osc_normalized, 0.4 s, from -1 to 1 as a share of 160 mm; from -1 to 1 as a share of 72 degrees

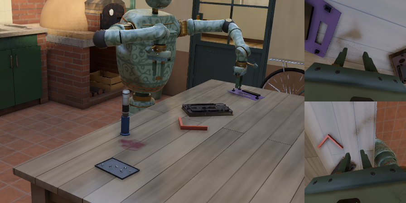R 449 -300 242, 0 0 -100, -94 -34 0, 31. L 507 341 98, -2 0 -100, 29 -96 -1, 48. Base. Camera 1784 -1608 692, -69 66 -30, 68 73 5

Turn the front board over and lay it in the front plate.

[0.000, 0.000, 0.000, 0.000, 0.000, 0.000, 0.44, -0.083, 0.592, -0.008, -0.004, 0.006, -0.124, 0.13, 0.000, 0.000, 0.000]
